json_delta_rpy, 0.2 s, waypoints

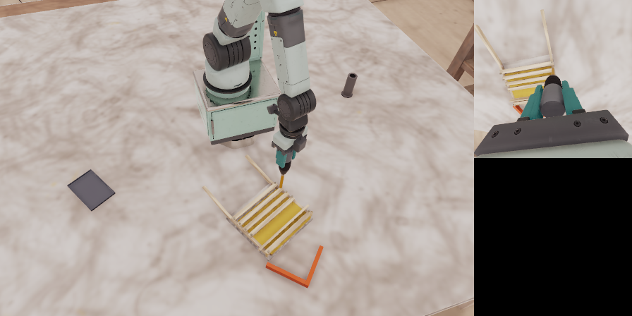R 327 54 194, -1 -1 -100, -44 90 0, 36. Camera 901 -280 1010, -59 19 -78, 30 95 0

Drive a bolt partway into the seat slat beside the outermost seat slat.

{"arm": {"position": {"x": -0.2, "y": -0.5, "z": 1.0}, "grip": 0.00}}
